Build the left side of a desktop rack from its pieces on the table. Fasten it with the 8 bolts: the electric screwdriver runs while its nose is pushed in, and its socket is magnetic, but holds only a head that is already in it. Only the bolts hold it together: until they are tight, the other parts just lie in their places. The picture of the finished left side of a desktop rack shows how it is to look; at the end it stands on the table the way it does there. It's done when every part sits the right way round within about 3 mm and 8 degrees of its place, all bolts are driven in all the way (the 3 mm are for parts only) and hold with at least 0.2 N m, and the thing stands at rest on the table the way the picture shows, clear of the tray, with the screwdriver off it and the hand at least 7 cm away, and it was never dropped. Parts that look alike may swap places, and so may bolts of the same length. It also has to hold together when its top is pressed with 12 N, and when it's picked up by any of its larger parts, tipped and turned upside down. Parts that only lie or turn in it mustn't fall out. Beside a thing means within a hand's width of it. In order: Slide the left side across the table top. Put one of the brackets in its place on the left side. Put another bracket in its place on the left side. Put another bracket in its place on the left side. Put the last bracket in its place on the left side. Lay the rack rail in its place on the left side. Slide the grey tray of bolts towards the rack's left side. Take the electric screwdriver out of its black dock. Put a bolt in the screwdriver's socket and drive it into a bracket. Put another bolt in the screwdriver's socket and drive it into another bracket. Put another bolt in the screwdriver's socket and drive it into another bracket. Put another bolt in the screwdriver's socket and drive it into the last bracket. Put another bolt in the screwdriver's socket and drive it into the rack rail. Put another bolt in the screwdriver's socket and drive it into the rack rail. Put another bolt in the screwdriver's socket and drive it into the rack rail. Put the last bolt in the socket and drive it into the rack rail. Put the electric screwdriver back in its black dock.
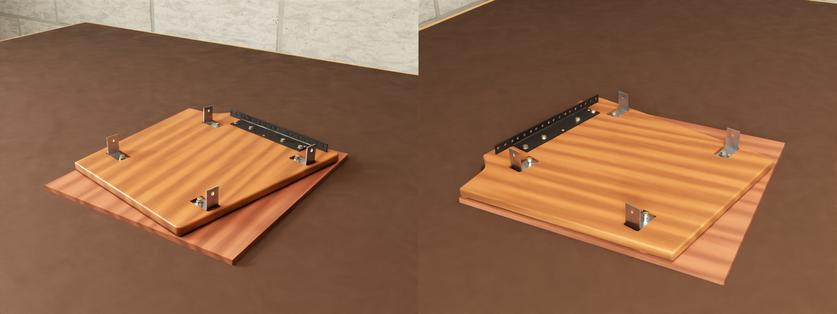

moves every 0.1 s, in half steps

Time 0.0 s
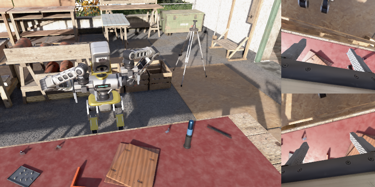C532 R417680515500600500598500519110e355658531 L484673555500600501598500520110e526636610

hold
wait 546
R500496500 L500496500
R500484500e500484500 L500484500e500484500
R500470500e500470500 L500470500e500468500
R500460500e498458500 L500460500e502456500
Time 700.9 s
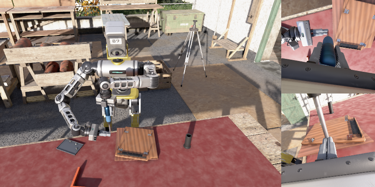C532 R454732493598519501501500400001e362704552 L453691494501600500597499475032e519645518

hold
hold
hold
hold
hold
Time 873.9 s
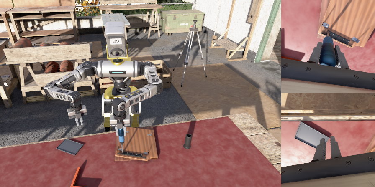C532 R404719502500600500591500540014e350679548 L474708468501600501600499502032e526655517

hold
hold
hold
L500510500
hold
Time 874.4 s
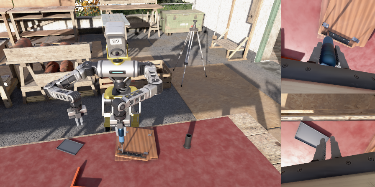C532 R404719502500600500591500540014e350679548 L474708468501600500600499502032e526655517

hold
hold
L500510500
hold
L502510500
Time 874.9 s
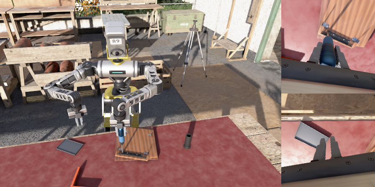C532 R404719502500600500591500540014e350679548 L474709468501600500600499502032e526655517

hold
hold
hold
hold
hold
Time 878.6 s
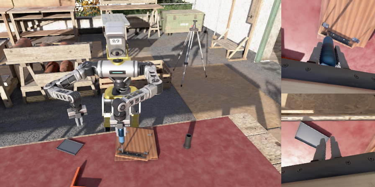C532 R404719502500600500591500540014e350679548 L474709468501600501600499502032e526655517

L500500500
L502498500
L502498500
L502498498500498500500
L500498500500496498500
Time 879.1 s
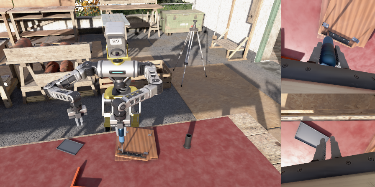C532 R404719502500600500591500540014e350679548 L474708468501600501600499502032e526655517

L500498500500494498500
L500496500
L502492500
L500490500
L500490500
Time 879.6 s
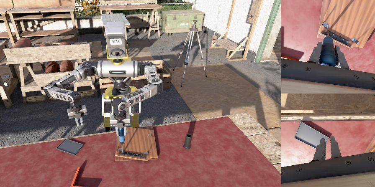C532 R404719502500600500591500540014e350679548 L474707468501600501600499505032e526654517

hold
hold
hold
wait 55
L500488500
L500472500500502502500
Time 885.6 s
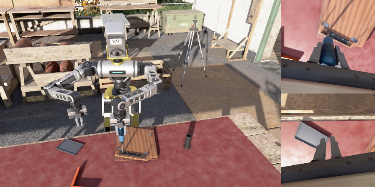C532 R404719502500600500591500540014e350679548 L474706468501600501600499505032e525654517

L498462500500504502500
L500458500500506500500
L500466502
L500478502
L500486500
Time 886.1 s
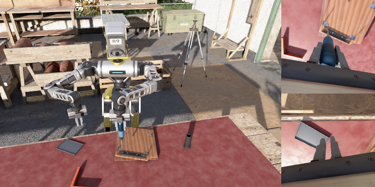C532 R404719502500600500591500540014e350679548 L474698468501600501600499501032e525650518

L500488500
L500488500
L500488500
L504490501
L511494502498498500500
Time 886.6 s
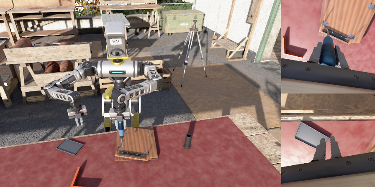C532 R404719502500600500591500540014e350679548 L474695468501600501600499501032e525649518

L523494503500494500500
L536494506500492500500
L553494508500488500500
L570494511500484500500
L585494514500480500500
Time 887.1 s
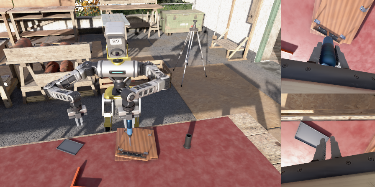C532 R404719502500600500591500540014e350679548 L486695470501600501599499511032e537648520

L594492516500478500500
L598490515500478500500
L598492515502478500500e572494535
L596494515502478500500
L595492513500478500500
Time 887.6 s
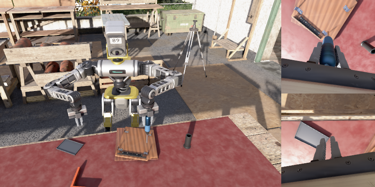C532 R404719502500600500591500540014e350678548 L515693474500600501594499533032e557648529

L595488513500478500500
L593482514500478500500
L594478516500478500500
L594476518500476498500
L594478518500476498500
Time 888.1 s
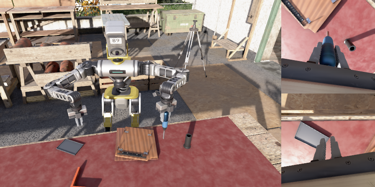C532 R404719502500600500591500540014e350678548 L538689478500600501586499551032e571648540

L592480516502478500500
L594480516500478500500
L596482515500478500500
L594486516500478500500
L585490514500480500500
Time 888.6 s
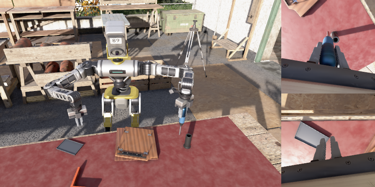C532 R404719502500600500591500540014e350678548 L566684483500600501572499569032e579649550

L573494512500482498500
L559496509500486498500
L543498507500490500500
L528498504500494500500
L515498503500496500500
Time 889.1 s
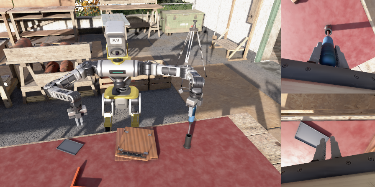C532 R404719502500600500591500540014e350678548 L578684485500600501565499576032e581649554

hold
L500498500
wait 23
L500498500
L502504500
L502512500
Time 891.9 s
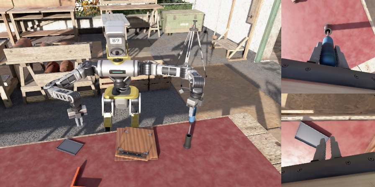C532 R404719502500600500591500540014e350678548 L579684485500600501564499577032e581649554

L504520499
L503526497
L502530500
L500530500
L500532500
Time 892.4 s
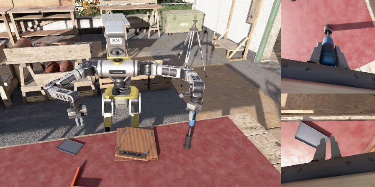C532 R404719502500600500591500540014e350678548 L580692484500600501564499577032e582652554

L500534500e503504505
L500538502
L500538502
L500542500
L500542500
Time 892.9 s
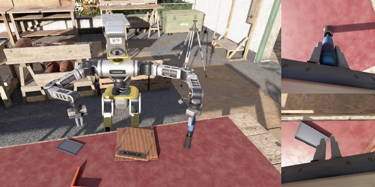C532 R404719502500600500591500540014e350678548 L580703484500600501564499577032e583655556

L498536502
L498526502
L500518500
L502514500
L502510500
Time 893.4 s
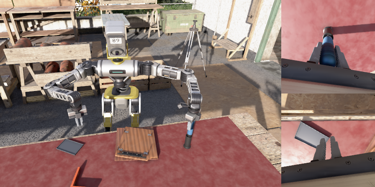C532 R404719502500600500591500540014e350678548 L580711485499600501564499577032e583657556

L502506498
L502504498
hold
hold
hold
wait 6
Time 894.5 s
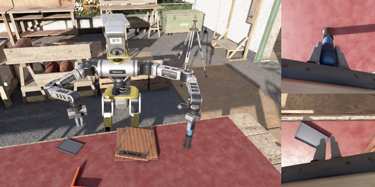C532 R404719502500600500591500540014e350678548 L580711485499600502564499577032e583657556

L503502497498500498532
hold
L500502500500500498500
hold
L500500500
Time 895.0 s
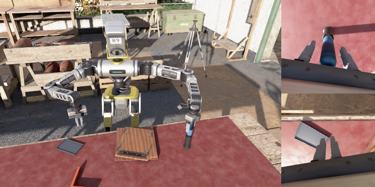C532 R404719502500600500591500540014e350678548 L580712485500600501564499577064e583657556

hold
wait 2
L500496500
L498490500
L498478500
L500462500
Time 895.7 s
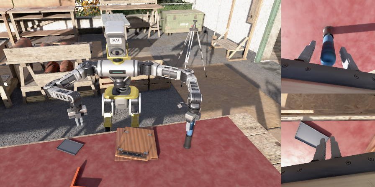C532 R404719502500600500591500540014e350678548 L580709485500600501564499577064e583657556

L502448500
L500440500
L497436503
L490440510
L478452521
